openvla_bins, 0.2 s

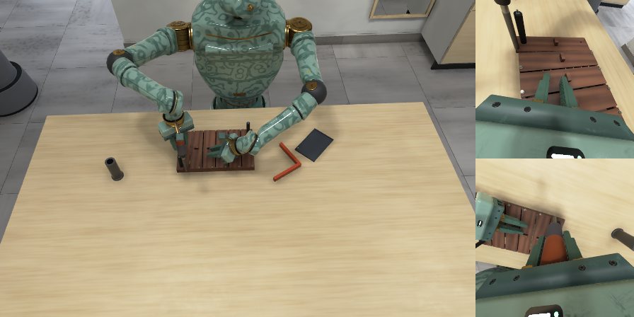R -206 -53 1268, 2 59 81, -85 43 -30, 34. L -104 -26 1416, -75 14 65, 32 -78 54, 20. Base. Camera 1190, -1 -58 -82

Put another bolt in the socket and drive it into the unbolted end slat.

129 126 126 128 128 128 0 128 128 128 128 128 128 47 128 128 128
